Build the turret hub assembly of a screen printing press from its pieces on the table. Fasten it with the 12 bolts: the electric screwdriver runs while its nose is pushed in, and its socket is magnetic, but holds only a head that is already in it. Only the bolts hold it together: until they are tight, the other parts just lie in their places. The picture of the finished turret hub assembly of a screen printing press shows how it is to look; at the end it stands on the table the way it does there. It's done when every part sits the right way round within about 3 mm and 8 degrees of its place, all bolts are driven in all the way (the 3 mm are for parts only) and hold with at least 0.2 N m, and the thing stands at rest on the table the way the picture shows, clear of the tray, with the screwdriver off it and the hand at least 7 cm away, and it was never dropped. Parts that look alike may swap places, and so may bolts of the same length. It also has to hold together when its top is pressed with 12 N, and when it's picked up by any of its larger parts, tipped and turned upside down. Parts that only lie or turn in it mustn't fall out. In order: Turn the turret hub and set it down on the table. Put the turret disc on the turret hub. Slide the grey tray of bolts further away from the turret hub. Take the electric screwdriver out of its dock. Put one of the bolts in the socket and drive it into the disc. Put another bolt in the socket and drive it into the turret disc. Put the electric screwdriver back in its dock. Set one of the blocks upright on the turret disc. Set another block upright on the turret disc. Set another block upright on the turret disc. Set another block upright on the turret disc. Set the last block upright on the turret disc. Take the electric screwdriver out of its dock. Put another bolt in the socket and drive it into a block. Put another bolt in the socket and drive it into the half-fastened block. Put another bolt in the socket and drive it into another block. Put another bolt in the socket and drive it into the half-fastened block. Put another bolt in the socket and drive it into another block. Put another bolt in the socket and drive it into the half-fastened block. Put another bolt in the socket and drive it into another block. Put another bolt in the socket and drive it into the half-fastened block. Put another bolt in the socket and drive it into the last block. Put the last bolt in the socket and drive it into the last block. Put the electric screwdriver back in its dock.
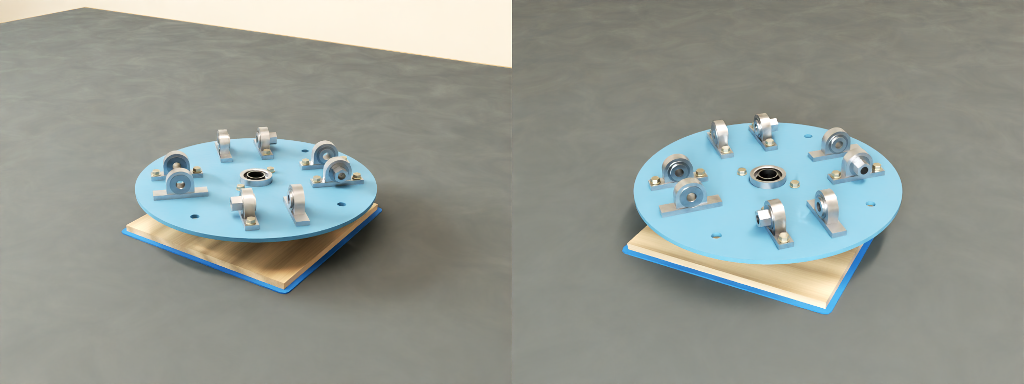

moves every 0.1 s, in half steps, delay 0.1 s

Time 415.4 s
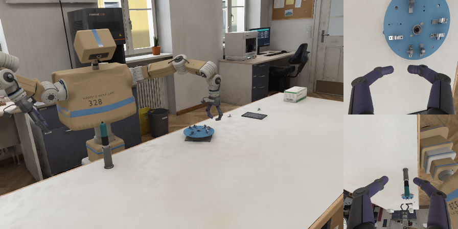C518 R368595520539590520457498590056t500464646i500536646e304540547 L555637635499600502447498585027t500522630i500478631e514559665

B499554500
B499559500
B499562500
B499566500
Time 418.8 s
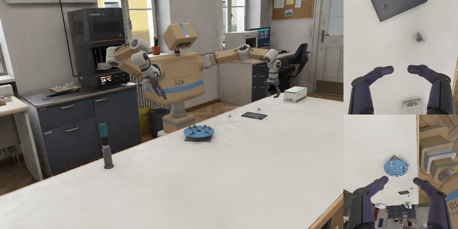C518 R481595617539590520457498590056t500464646i500536646e417540643 L668638732499600502447498584027t500522630i500478631e626559762

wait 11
L494498503500502500500t500501500
L476498498500518500500
L454496491499534501500
L430496486497548503500e506472538
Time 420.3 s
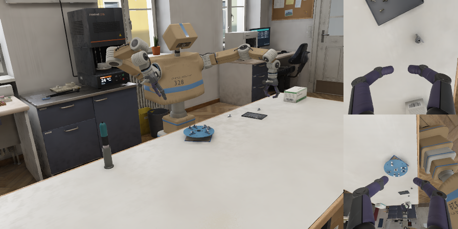C518 R481595617539590520457498590056t500464646i500536646e417540643 L665638731499600502454498589028t500523630i500478631e627558764

L410496482498556504500
L403498478500550506500
L403498475501542507500
L403498472501538510500
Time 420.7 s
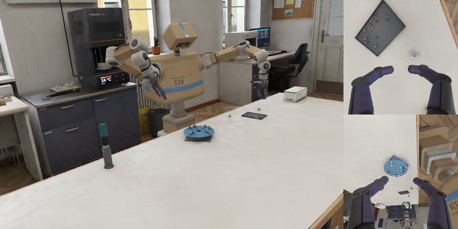C518 R481595617539590520457498590056t500464646i500536646e417540643 L646637726498600502490498599028t500523630i500478631e628553772

L403498472501534510500e488484475
L405500474502530511500e481478468
L403498475502530514500
L405498474504528519500
